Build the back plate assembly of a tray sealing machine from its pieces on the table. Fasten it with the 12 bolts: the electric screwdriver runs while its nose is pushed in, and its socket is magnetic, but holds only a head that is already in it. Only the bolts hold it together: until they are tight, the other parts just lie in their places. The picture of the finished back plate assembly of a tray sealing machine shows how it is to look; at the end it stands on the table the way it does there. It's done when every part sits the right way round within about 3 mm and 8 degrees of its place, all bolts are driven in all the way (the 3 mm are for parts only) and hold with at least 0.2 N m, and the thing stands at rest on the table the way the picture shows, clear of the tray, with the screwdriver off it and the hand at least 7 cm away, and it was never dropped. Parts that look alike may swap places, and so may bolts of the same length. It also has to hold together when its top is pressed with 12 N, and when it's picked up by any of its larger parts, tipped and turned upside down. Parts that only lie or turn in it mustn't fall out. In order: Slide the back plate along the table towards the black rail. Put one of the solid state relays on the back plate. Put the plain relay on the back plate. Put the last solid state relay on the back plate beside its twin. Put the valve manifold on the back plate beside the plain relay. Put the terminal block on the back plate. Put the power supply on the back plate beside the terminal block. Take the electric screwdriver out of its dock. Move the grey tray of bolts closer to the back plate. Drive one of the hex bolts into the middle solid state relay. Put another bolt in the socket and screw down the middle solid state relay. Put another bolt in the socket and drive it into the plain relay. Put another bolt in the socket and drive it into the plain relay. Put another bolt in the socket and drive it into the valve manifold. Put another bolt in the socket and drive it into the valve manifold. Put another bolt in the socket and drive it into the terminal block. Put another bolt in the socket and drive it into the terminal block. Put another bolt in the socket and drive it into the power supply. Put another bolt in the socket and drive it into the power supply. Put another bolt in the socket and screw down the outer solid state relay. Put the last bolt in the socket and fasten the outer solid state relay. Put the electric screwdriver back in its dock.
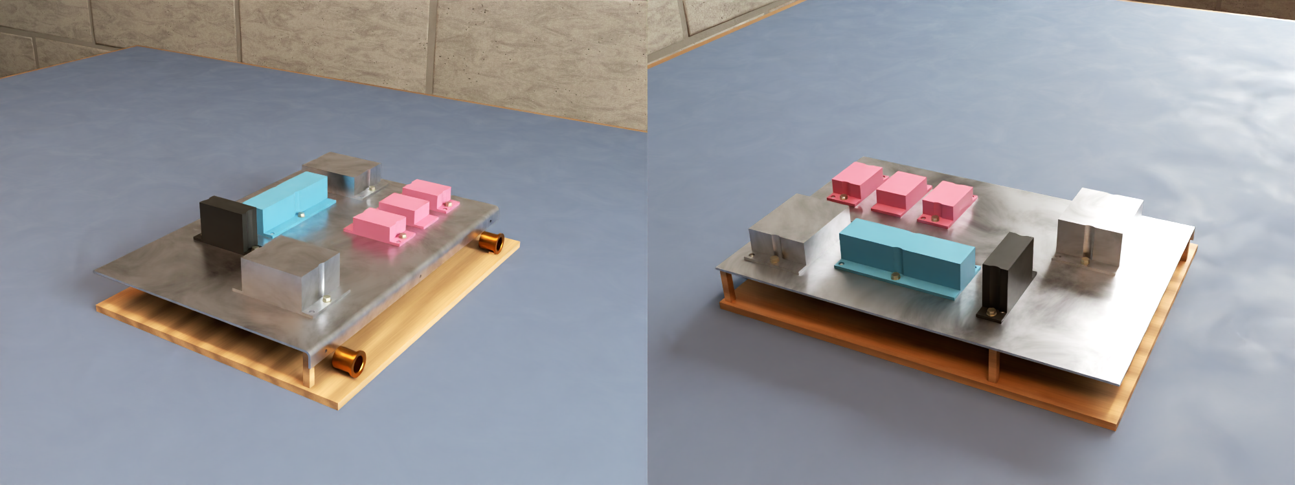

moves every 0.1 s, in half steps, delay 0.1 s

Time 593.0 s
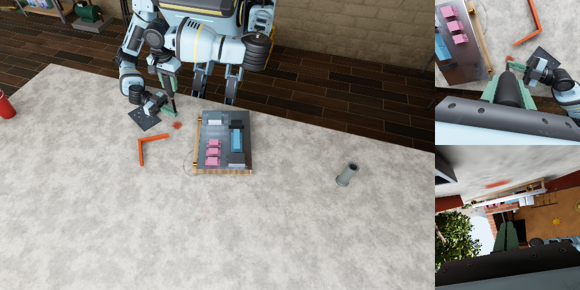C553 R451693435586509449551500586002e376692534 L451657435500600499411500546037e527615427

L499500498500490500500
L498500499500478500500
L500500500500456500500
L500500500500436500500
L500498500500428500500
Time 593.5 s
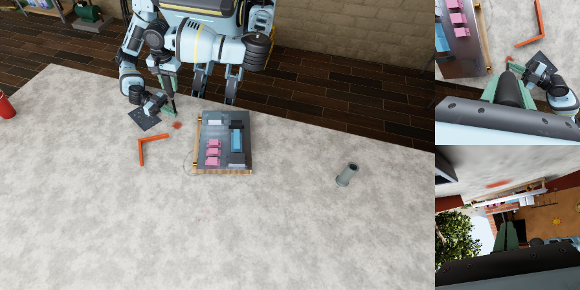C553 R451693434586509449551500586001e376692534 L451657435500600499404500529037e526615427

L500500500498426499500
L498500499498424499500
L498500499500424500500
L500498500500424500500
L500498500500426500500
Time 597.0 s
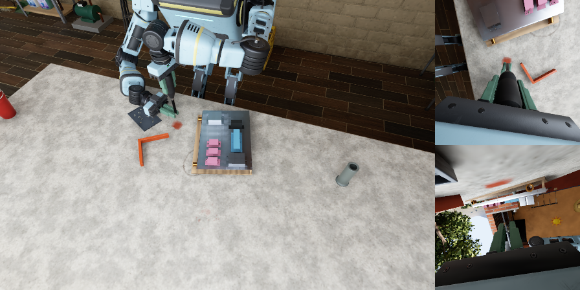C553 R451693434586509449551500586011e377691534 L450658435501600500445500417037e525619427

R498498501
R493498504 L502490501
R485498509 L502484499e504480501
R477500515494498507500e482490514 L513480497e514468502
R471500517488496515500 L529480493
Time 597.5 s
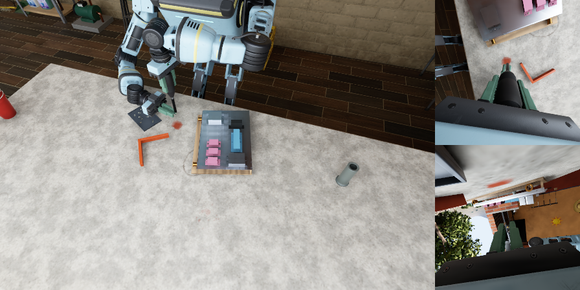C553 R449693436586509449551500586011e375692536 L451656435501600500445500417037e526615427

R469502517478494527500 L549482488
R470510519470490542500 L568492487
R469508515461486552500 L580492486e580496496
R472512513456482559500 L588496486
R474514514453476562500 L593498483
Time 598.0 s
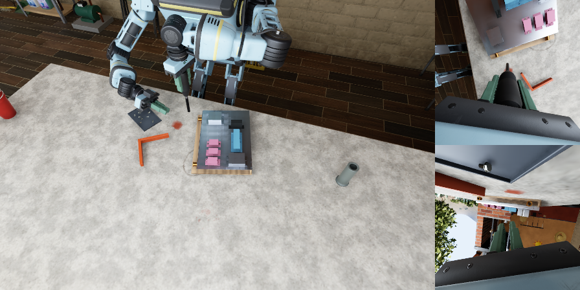C553 R440695440584527452535541584011e367685538 L468653431500600500445500417037e541612426

R474512512454472562500 L596498482
R472514513457468561500 L596500480
R472514513457464559500 L594500481
R472512513459458560500 L587504484e582506526
R472512513462456558500e478464482 L578510486
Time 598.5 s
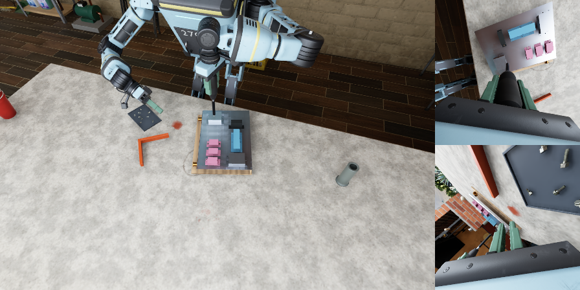C553 R433698444573554458476578558011e360677536 L494654426500600500445500417037e567616430

R470512513464452557500 L561520489
R470512511467448555500 L541532494
R472514513470444552500 L523542498
R469510515472442551500 L510542501
R469510515476440550500 L503534503
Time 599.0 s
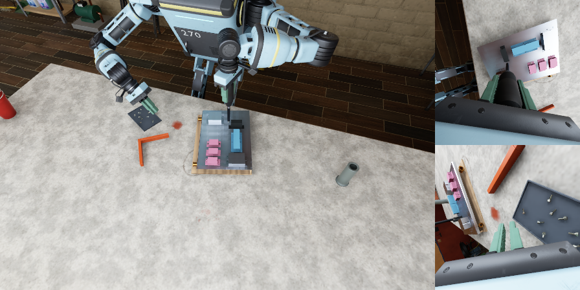C553 R424702447556577469421561506011e355668531 L507662424500600500445500417037e581620436

R469508515479436548500 L502522501
R469508515482434545500 L500510500
R467508516487432542500
R467508516489430541500
R467506514492428539500
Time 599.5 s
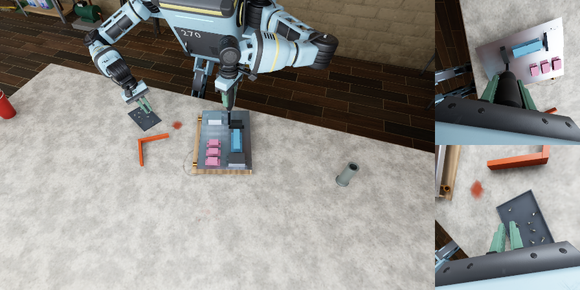C553 R416704452535592482419520445011e353662525 L507667425500600500445500417037e582622436

R469506515497426536500e499472471
R469508515501426535500
R472506513502430532500
R476504512504440526500
R481502509506454518500
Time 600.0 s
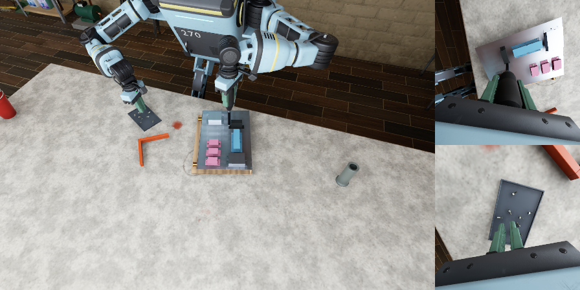C553 R407706455510599496469499405011e353655518 L507667425501600500445500417037e582622436

R486502507505470512500
R491502504502484507500
hold
L500498500
hold
hold
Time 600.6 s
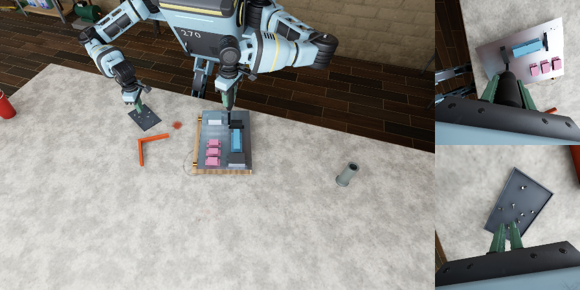C553 R405706457502600500489500401011e354654516 L507667425500600500445500417037e582622436

hold
hold
hold
hold
hold
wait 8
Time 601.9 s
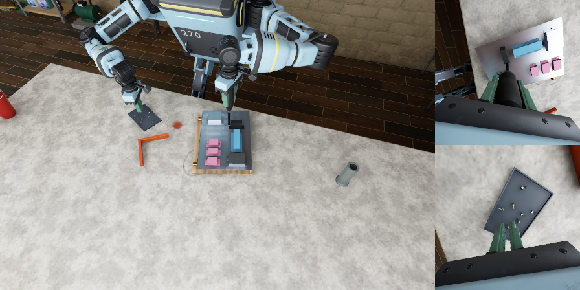C553 R405706457503600500489500401011e354654516 L507667425500600500445500417037e582622436

hold
hold
hold
hold
hold
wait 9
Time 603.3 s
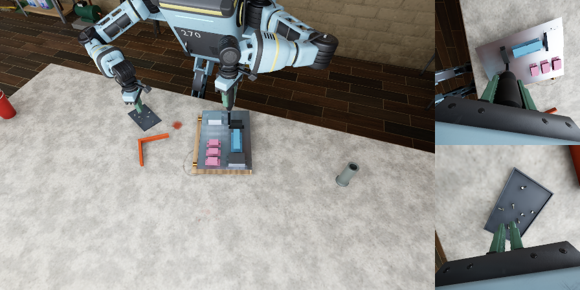C553 R405706457503600500489500401011e354654516 L507667425500600500445500417037e582622436

hold
hold
hold
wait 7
L502502501
L504506499
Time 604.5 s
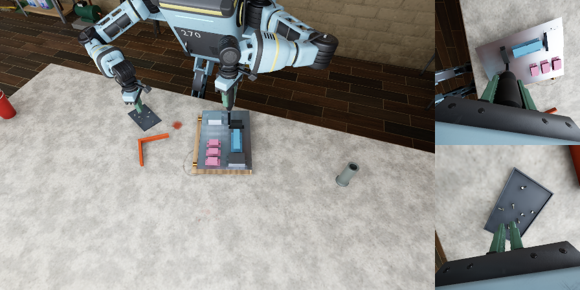C553 R405706457503600500489500401011e354654516 L507667425500600500445500417037e582622436

L504508499498500499500
L502506501
L501502502
L501500502
L499500502
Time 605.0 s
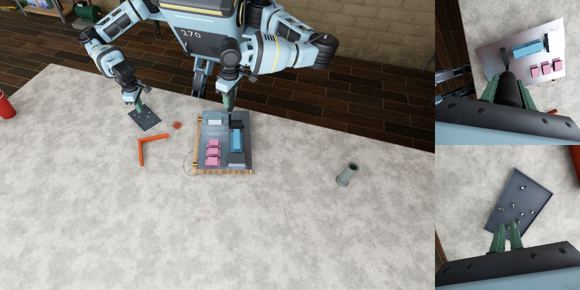C553 R405706457503600500489500401011e354654516 L508669425501600499445500417037e583623436

L496502501
L496502499
L499500496
L502500494
L505500497
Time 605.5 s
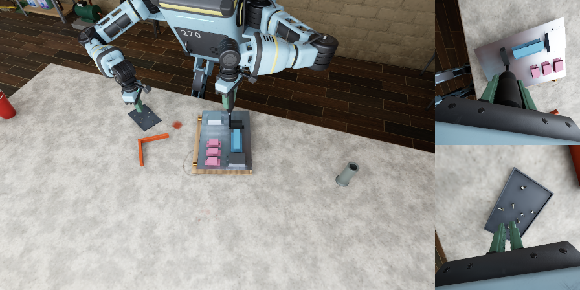C553 R405706457503600500489500401011e354654516 L507670425501600499445500417037e583624436

L504500501
L503500505
L498500506
L497500505
L494500500
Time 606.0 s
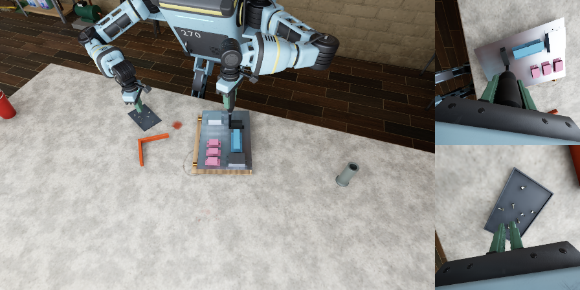C553 R405706457503600500489500401011e354654516 L508670425500600499445499417037e584624437

L495500497
L498500493
L504500493
L505500497
L504500501
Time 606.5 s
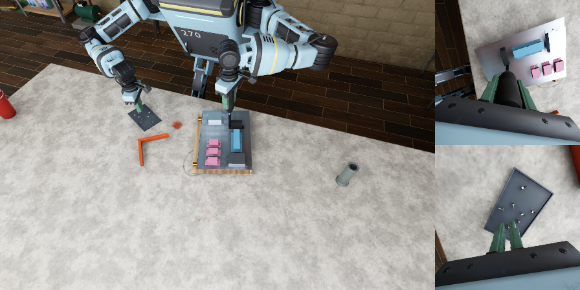C553 R405706457503600500489500401011e354654516 L507670424501600500445501417037e583624436

L501500502
L499500502
hold
L498500499
hold
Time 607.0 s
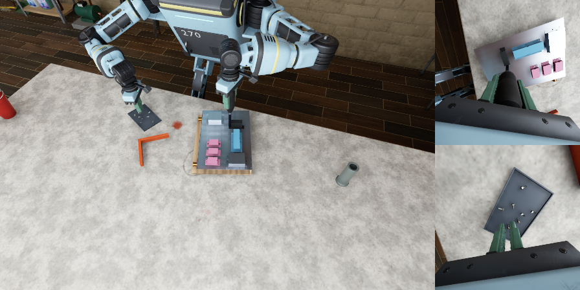C553 R405706457503600500489500401011e354654516 L508670425501600499445499417037e583624437

hold
Le482596497
hold
hold
hold
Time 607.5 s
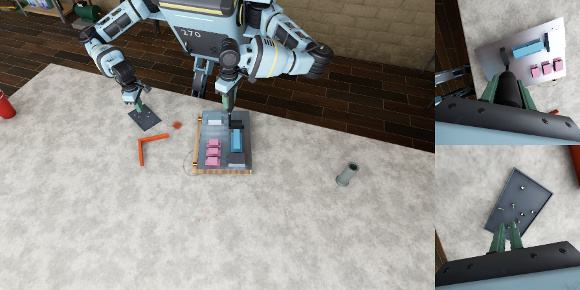C553 R405706457502600500489500401011e354653516 L507670425501600499444500417037e581634436

hold
L500500500
hold
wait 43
R500502500 L500504500
R498506499500502500500 L500510500e504494501
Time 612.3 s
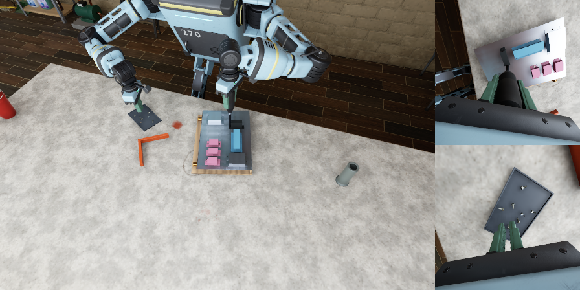C553 R405706457503600500489500401011e354653516 L507670425501600499445500417037e581636436

R498510499500506500500 L500512500
R500514500500510500500 L501510498e506490502
R502516499500508500500 L501510498
R502518499500506500500
R500516500
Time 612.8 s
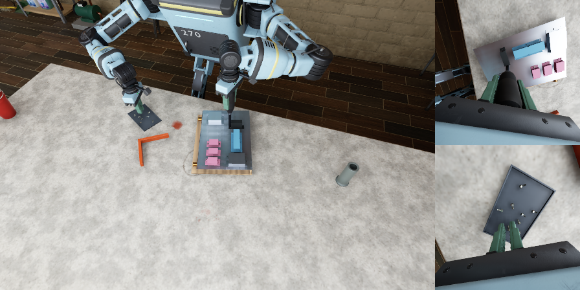C553 R405709457503600499483500401011e354655516 L508671425501600499445500417037e582634436

R498512499
R498508499
R500506500 L499510498
R501506498
R501504498
